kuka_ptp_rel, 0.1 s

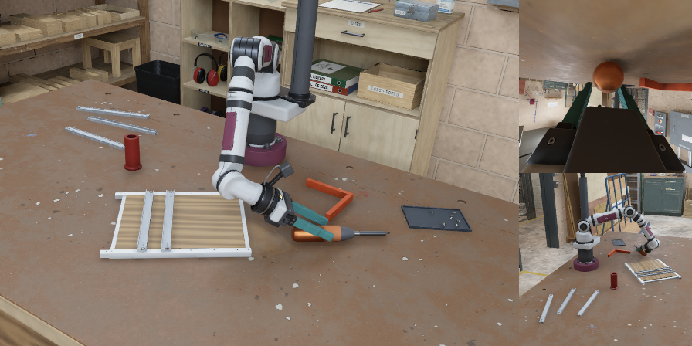R joints -24 69 80 39 87 7, 290 356 33, -54 70 -47, -80 -60 1, 50. Camera 1260 739 690, -77 -44 -46, -52 85 6

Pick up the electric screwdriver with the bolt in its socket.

PTP_REL {A1 0.04, A2 0.52, A3 -0.27, A4 0.09, A5 -0.12, A6 -0.20}
